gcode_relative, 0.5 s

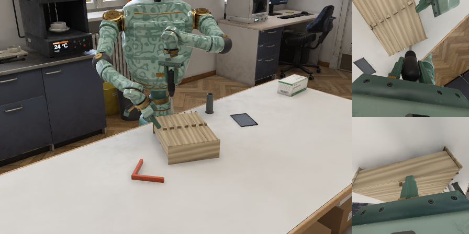R 568 -75 101, -4 51 -86, -100 -9 0, 0. L 437 10 272, 0 0 -100, -54 -84 0, 35. Base. Camera 2092 -255 834, -90 16 -41, 17 99 0

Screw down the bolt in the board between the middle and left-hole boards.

T1 G91 G1 X0.0 Y0.0 Z0.0 A0.0 B0.0 C0.0 S0.5
T2 G91 G1 X-1.4 Y-1.5 Z-1.8 A0.3 B0.0 C11.3 S0.3
